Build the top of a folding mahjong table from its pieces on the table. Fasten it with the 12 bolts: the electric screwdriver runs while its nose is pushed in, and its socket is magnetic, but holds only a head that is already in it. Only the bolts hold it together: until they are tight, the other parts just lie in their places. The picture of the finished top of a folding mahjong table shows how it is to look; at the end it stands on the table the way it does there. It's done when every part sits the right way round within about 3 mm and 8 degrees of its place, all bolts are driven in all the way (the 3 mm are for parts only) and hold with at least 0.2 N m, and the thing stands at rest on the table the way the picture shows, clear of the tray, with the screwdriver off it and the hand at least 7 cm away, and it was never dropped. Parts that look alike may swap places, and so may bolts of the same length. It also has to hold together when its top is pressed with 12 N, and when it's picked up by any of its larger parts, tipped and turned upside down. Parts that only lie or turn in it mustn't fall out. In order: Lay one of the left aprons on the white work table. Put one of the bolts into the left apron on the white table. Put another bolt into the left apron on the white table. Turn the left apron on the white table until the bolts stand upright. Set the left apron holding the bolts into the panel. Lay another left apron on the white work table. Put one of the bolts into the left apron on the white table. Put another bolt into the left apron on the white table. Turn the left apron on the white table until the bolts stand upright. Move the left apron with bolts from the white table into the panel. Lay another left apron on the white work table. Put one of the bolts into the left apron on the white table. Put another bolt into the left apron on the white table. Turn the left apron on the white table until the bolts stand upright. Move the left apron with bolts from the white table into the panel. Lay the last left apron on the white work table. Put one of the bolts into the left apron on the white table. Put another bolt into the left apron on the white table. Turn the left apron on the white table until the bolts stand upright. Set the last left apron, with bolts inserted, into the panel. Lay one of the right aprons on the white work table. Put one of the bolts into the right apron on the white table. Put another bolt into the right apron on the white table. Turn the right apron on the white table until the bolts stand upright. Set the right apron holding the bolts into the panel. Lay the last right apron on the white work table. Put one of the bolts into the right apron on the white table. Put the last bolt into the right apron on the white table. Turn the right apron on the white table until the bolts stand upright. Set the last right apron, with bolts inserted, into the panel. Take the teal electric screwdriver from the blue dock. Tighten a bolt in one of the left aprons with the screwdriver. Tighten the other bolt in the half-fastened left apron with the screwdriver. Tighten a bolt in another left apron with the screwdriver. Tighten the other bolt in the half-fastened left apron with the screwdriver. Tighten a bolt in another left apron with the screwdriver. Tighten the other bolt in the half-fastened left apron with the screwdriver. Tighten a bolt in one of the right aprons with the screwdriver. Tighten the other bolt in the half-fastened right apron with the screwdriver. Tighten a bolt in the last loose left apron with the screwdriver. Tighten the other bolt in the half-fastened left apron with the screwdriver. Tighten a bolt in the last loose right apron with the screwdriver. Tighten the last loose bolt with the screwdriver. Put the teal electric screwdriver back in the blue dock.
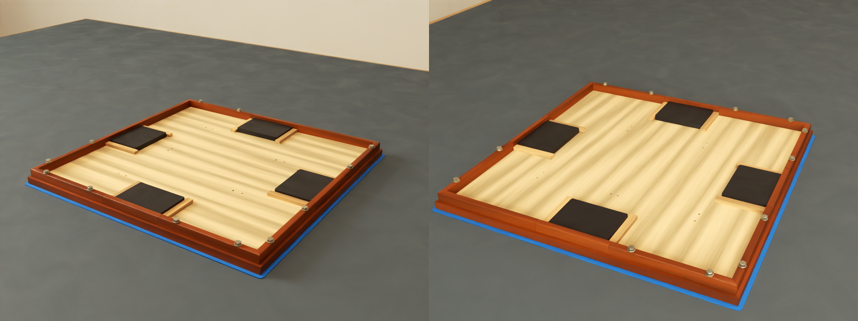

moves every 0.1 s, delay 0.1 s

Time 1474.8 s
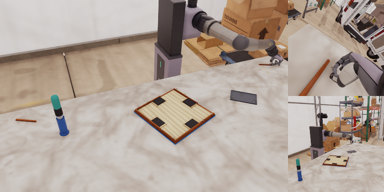C537 R725721634499599513600502497000t515534590i516545591m506537557r492535550e640656591

hold
R499501501
Ri500499500
hold
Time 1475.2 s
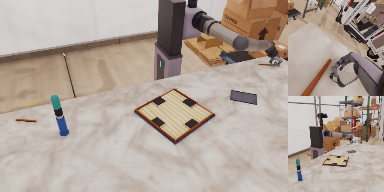C537 R725722635499599513600502497000t515534590i516545591m506537557r492535550e640657591

hold
hold
Rt501502499
hold
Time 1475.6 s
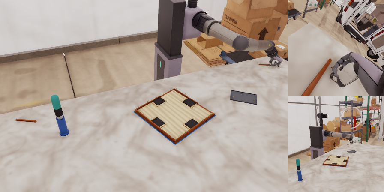C537 R725722635499599513600502497000t514534590i516545591m506537557r492535550e640657591

hold
Ri500498499
hold
hold
